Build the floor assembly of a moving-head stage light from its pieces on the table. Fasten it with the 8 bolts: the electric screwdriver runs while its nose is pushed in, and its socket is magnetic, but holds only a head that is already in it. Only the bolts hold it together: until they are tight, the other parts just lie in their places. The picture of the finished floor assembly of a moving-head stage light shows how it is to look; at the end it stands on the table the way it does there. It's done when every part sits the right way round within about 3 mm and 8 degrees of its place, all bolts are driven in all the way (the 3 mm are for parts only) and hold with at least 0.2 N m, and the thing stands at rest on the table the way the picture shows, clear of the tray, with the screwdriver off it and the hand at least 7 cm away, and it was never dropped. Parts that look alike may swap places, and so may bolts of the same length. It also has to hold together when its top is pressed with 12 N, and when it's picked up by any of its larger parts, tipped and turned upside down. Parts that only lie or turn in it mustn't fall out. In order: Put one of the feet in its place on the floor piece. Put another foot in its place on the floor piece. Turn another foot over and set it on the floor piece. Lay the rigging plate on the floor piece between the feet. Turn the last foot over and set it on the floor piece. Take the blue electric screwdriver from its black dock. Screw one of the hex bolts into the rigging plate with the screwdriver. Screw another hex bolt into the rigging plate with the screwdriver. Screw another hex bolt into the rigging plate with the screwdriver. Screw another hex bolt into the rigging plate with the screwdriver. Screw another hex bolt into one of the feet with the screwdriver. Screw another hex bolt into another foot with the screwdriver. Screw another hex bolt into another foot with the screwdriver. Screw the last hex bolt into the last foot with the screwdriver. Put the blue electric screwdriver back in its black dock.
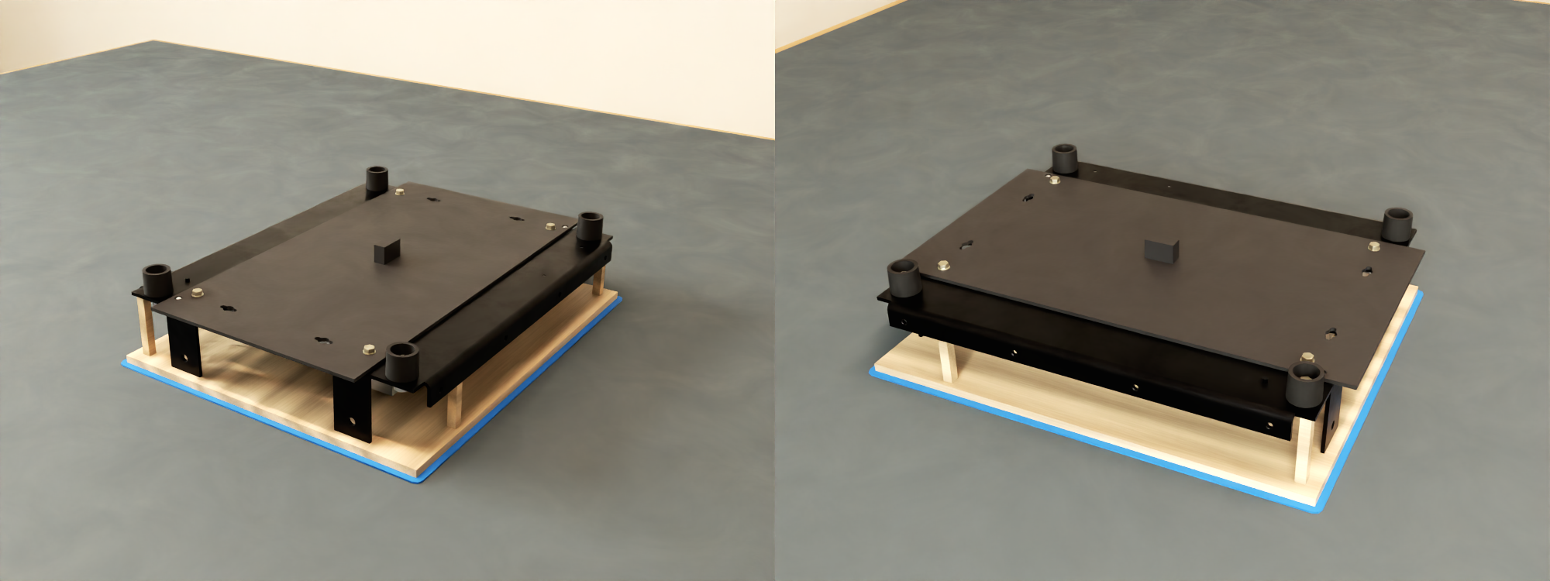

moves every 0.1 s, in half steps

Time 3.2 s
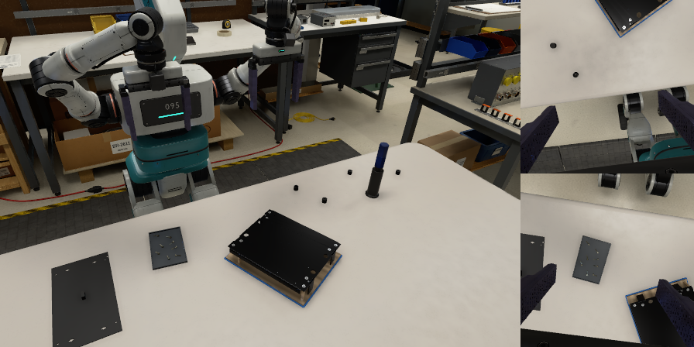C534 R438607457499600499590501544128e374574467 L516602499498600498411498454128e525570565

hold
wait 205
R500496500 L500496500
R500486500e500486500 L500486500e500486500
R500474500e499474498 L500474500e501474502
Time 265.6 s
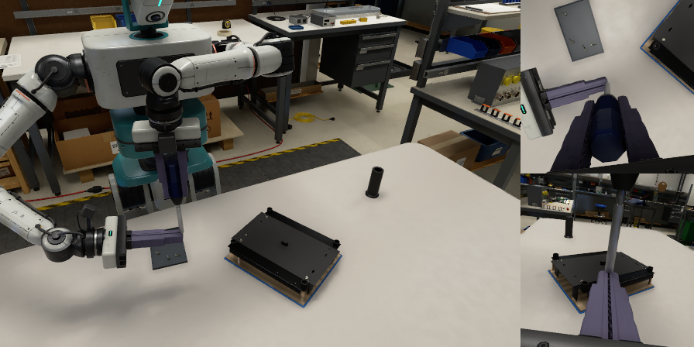C534 R457653412595515528528502404001e330617425 L455620411503600500599497511029e511557462

L500502500500604500500
L500502500500608500500
L500504500500610500500
L500504500500610500500
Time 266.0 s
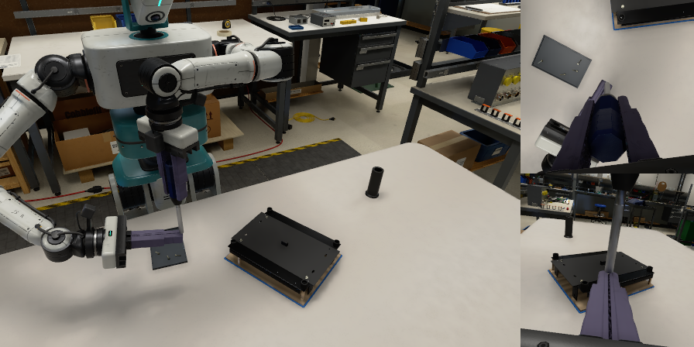C534 R456653412595515528528502404000e330617425 L455620412502600498576497435029e511560462

L500502500500610500500
L501502502499610498500
L499502503499604498500
L501502502500580500500
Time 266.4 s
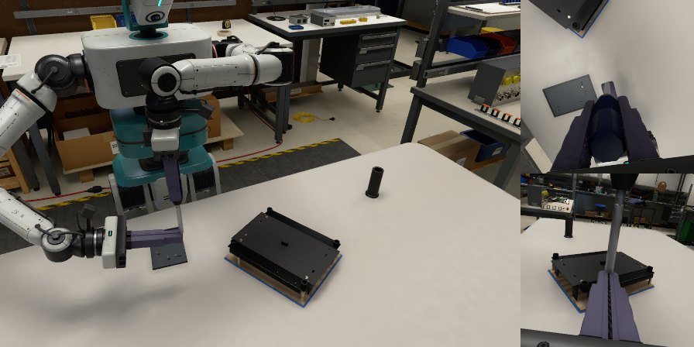C534 R456653412595515528528502404001e330617425 L457620413501600497509497401029e511562461

L500502500500550500500
L500502500500526500500
hold
hold
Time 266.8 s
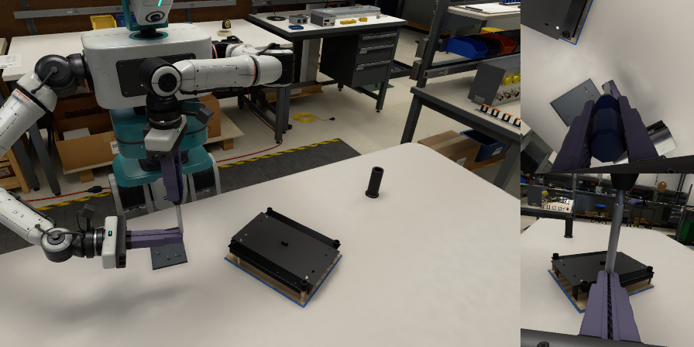C534 R456653412595515528528502404002e330617425 L457620413500600497493497400029e512563461

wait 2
R500498500500500500514
R500498500500500500512
L498500501
L498498501
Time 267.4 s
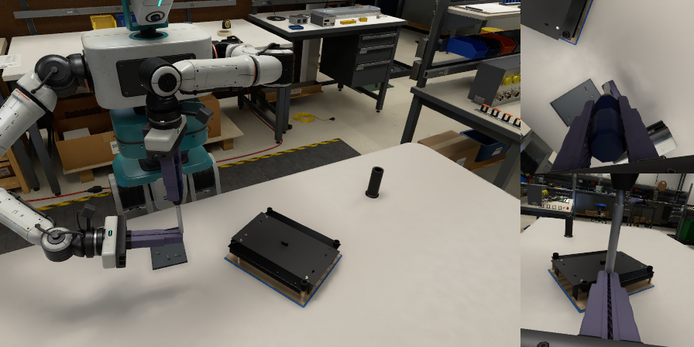C534 R456653412595516528528502404007e330617425 L457620413500600497493497400029e512563461

hold
L500498500
L500496500
L500494500
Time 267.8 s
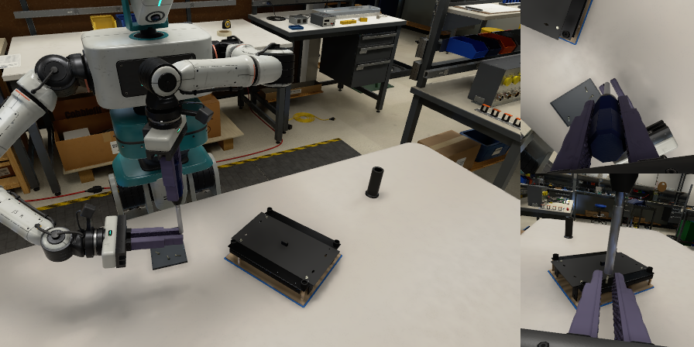C534 R456652412595515528528502404014e330617425 L457619413500600497493497400029e512563461

hold
R487500498 L502486499
R468498495500500500495 L506470500
R461502493498500505500 L525474506
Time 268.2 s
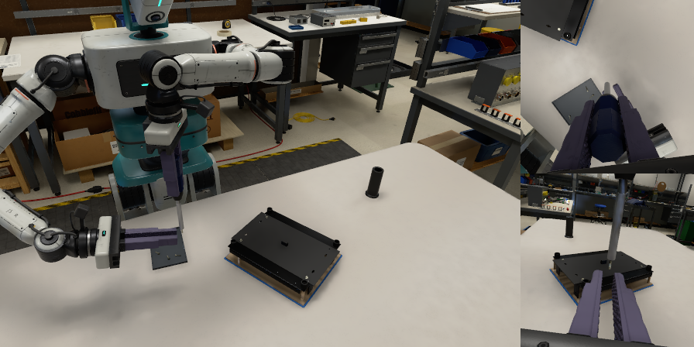C534 R452652411595516528528502404014e328616426 L458615413500600497493497400029e511561462

R468510499495498517500 L553496512e545494524
R479518506493498528500 L578514516
R486520509491500533500 L589520516
R486524509490500536500 L591522516
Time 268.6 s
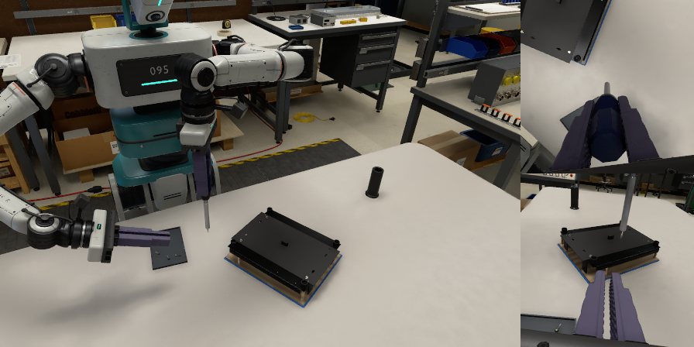C534 R448656413589537527528502404007e324607424 L475619416500600496493496400029e524562468

R484524508490500538500 L593522515
R481524507490502538500 L594522513
R481524507492504535500 L594524513
R481522505493510534500 L595522514
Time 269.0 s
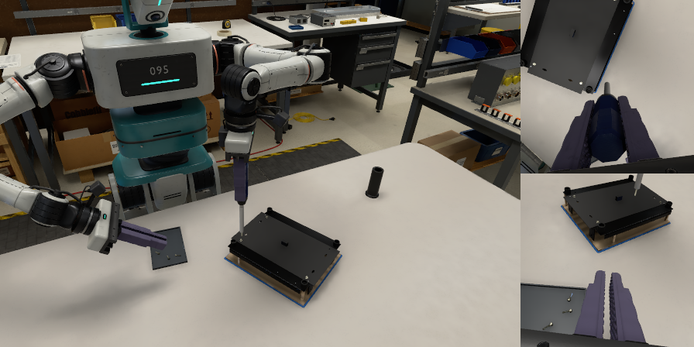C534 R443662414576562521525503403007e324596419 L496624419500600497493497400029e536566478

R482520502495516534500 L593520517
R482518502497520533500 L593520517
R479518501497522533500e517476481 L595520516
R478518499497522533500 L595518516e530508547
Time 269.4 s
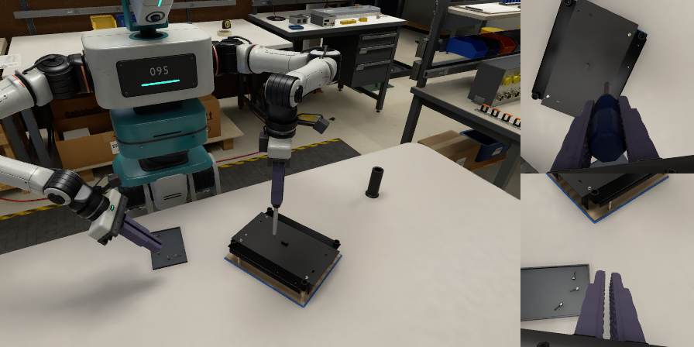C534 R439666414560579509509504400007e327590415 L517629423500600497493497400029e545570489

R478518499497522533500 L593516517
R479518501496522531500 L593516515
R480516503498524530500 L592522513
R482514504502526529500 L591526511
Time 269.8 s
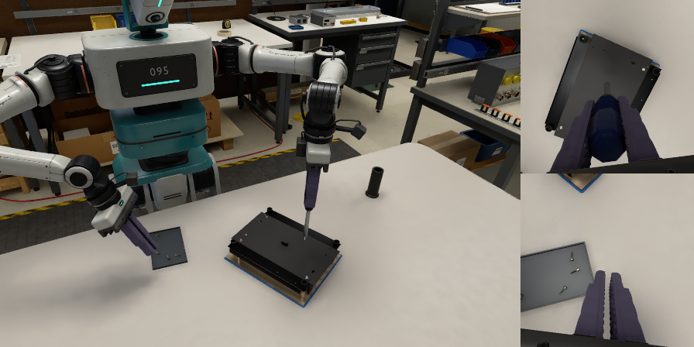C534 R435669415541591498491502400007e333589411 L538634426500600497493497400029e550572498

R483514506506528528500 L592528513
R486514507507528525500 L580530515
R486514509509528524500 L562530512
R487514511509526524500 L536526506
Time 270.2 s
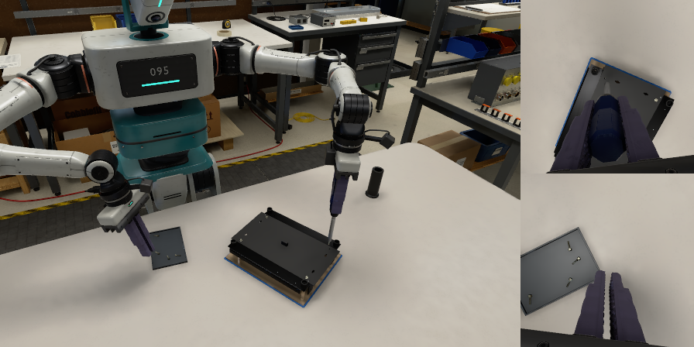C534 R432672416522598497469504405007e343590406 L554641429500600497493497400029e552576502

R489514510507526525500 L515522505
R492512514508528527500 L503514503
R495510517510528526500 L498508501
R501510519507530519500 L498504501
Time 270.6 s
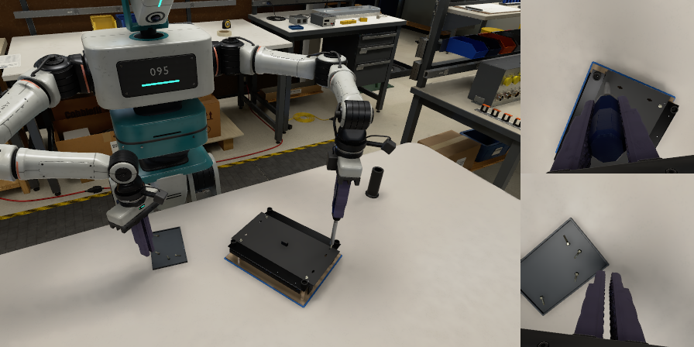C534 R431675419503600500449502414007e355592403 L555644429500600497493497400029e552577503

R508514521503532509500e537508495
R515516524501536504500 L499498503
R522516526501538502500
R525516527500538500500
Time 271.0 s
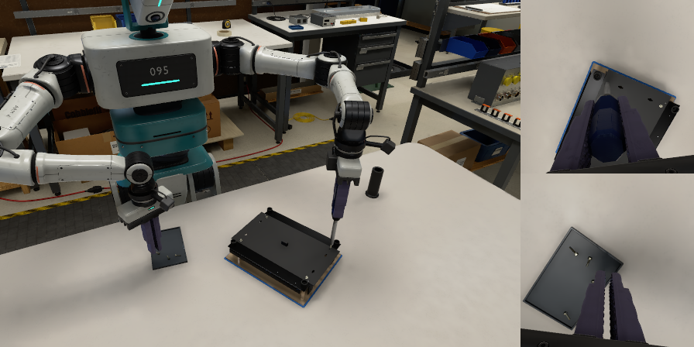C534 R435678425499600501427500431007e363595402 L555644430500600497493497400029e552577503

R527516528500536500500
R524516525499532498500
R518520519499524498500
R509520512500514500500
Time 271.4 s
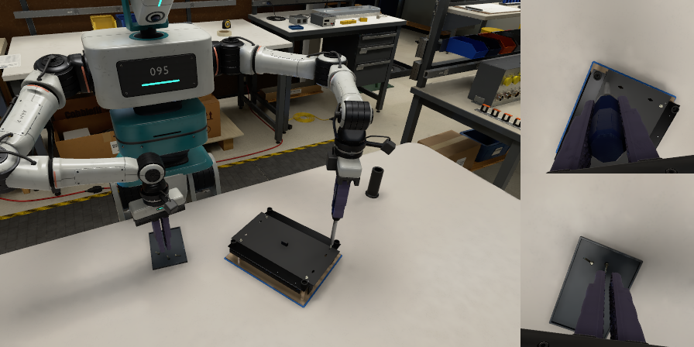C534 R440682429500600501414500449007e369600403 L555644430500600497493497400029e552577503

R502520506500506500500
R500516500
R500510500
R501506502
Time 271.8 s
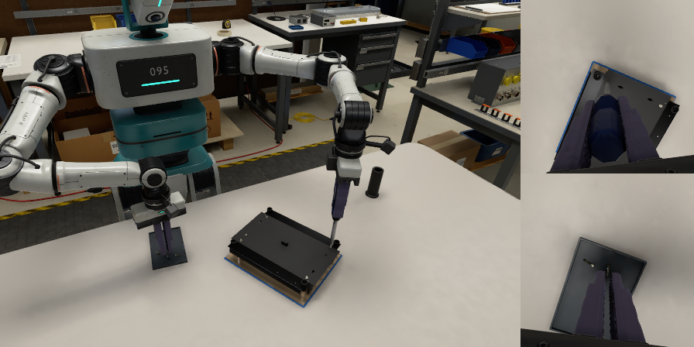C534 R440685429500600501413500450007e370602404 L555644430500600497493497400029e552577503

hold
hold
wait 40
R499504498 L497500499
R499508498500498500500 L496502499
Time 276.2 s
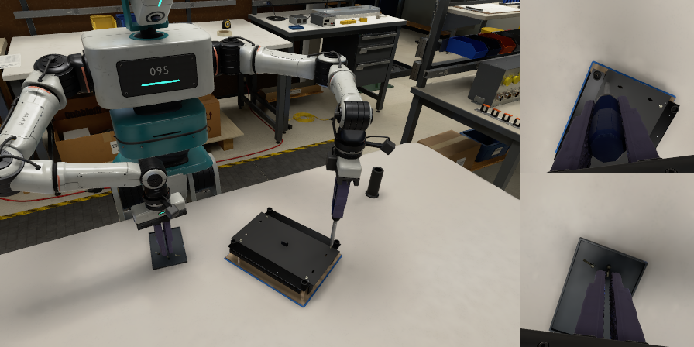C534 R440686429500600501414500450007e370602404 L554644429500600497493497400029e552577503

R498512501500496500500 L496504499
R498512501500496500500
R500512500 L498500501
R503512501 L498500501
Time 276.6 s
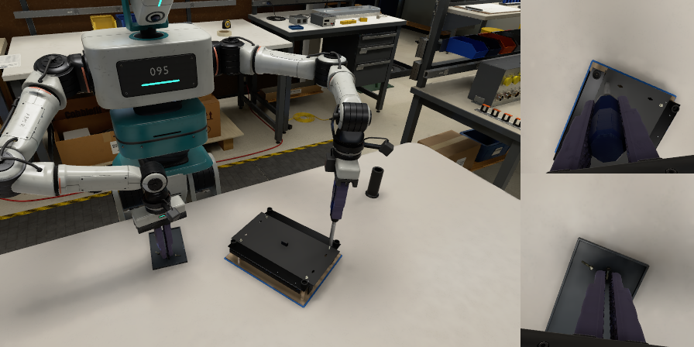C534 R440689429500600501415500448007e370603404 L554645429500600497493497400029e552578503

R501510502 L500502500
R500508500
R499506498 L500500500
L500500500
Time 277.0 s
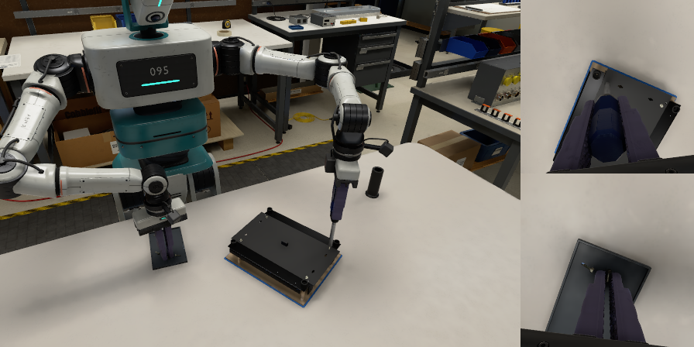C534 R440690429500600501415500448007e370604405 L554646429500600497493497400029e552578503

R498502501 L500502500
L500504500
L500504500
L501504502
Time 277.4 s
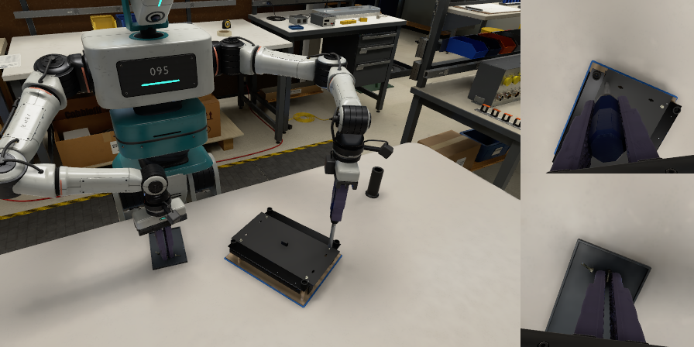C534 R440690429500600501415500448007e370604405 L554647429500600497493497400029e552578503

L501504502
hold
L498500501
hold
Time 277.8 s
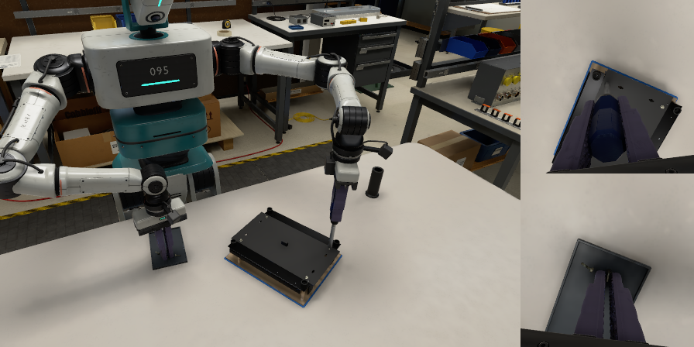C534 R440690429500600501415500448007e370604405 L554647430501600497493497400029e552579504

hold
L501500502
hold
hold
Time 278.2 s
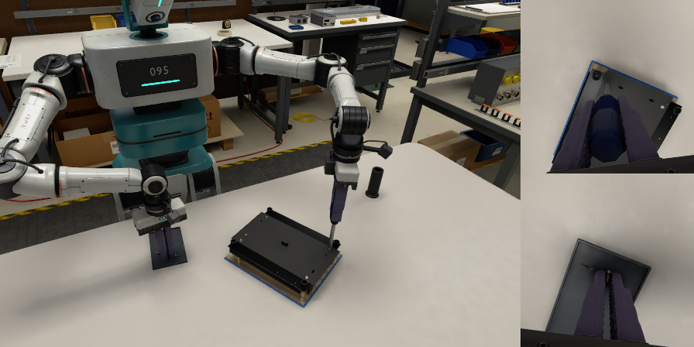C534 R440690429500600501415500448007e370604405 L554647430500600496493496400029e552579504

R500502500501498502493 L500502500
L500506500
R500502500500500500500 L499510503
L499514503
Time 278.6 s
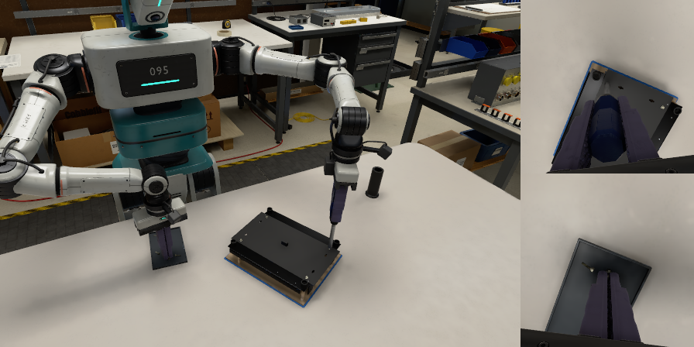C534 R440690430500600501415500447002e371604405 L554648430501600496493496400029e552579504

L499516504
L499514503
L499514503
hold
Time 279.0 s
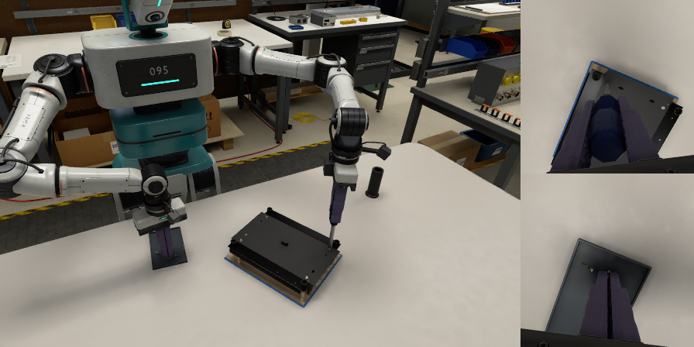C534 R440690429500600501415500448002e370604405 L554648430501600496493496400029e553579504

R498498501
R497482499
R501466496500498500500 L501514502
R499462492500488500500
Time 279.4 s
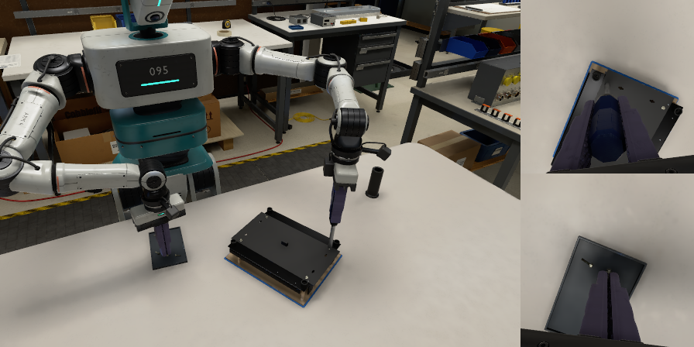C534 R439686429500600501416500446002e370602404 L554649430501600496493496400029e552579504

R497468486500478500500
R493478481501470502500e493472492
R492482479501464502500
R495484481500464500500 L499514503
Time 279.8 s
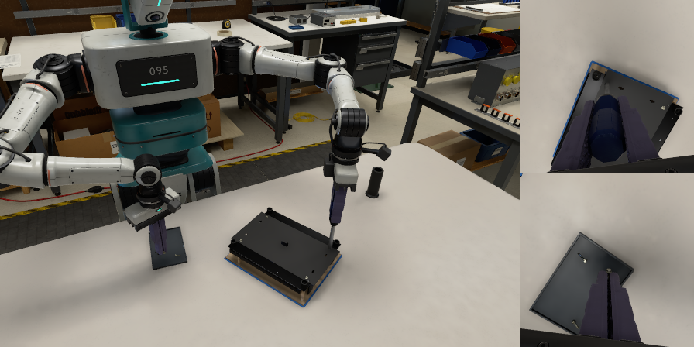C534 R438681425499600501431500427002e368597403 L554649430501600496493496400029e552579504

R495486481500464500500
R496486482499466496500
R500486483497468492500
R505486483495470485500
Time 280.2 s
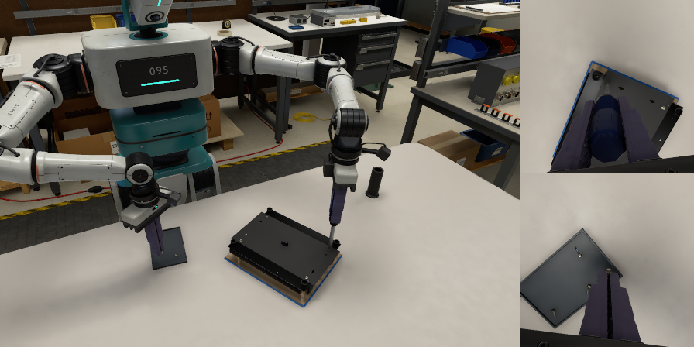C534 R437677422504600499452501412002e364593402 L554649430501600496493496400029e552579504

R507488485494472479500 L501514504
R509488488493474475500
R511488490493474475500
R516486490493474475500
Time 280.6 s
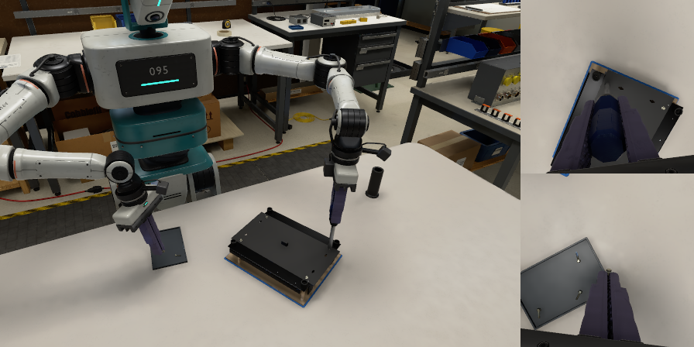C534 R438675419523597497472503404002e353592404 L554649430501600496493496400029e553579504

R516486490493474475500 L499514503
R514486491493476475500
R514488493495476474500 L501514502
R516486492497476474500e457492516
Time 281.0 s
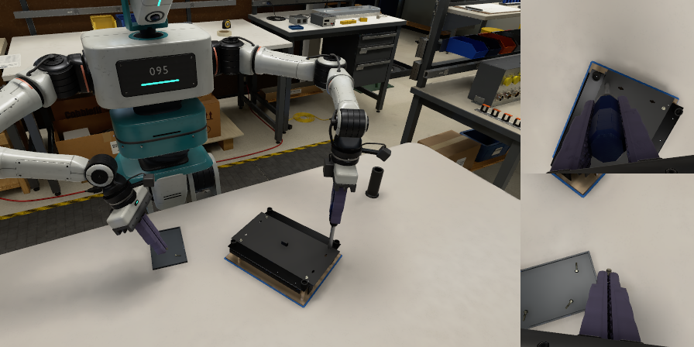C534 R441672418542591499491502400002e342592407 L554649430501600496493496400029e552579504

R517484494499476473500 Le500500500
R519482493502478470500
R519482493504480469500 L499514504
R519482495504480469500
